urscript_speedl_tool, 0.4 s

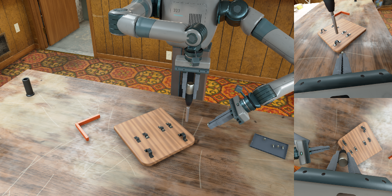R 167 608 898, -1 100 0, -98 -1 22, 31. L 280 779 903, -74 67 7, 8 -1 100, 3. Base. Camera 857, -1 57 82, 100 1 0

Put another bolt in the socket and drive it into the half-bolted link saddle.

speedl(in_tool([-0.042, -0.148, 0.006, -0.01, 0.02, -0.02]), a=5) # right
rq_move(211) # right
speedl(in_tool([-0.001, 0.000, 0.000, 0.00, 0.00, 0.00]), a=5) # left
rq_move(254) # left
set_base([0.000, 0.000, 0.000])
